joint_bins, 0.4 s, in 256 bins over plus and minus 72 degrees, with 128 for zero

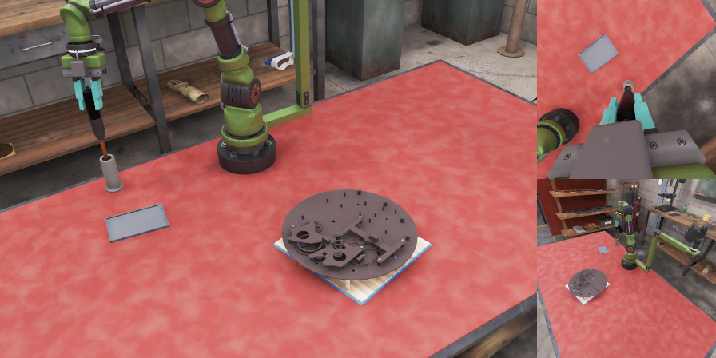R joints 54 11 -63 98 -2 91 -116, -79 -377 264, 19 -14 -97, -55 -84 1, 28. Camera 1238 -579 917, -72 37 -59, 50 87 -6

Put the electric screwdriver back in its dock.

130 136 127 140 144 113 123 0
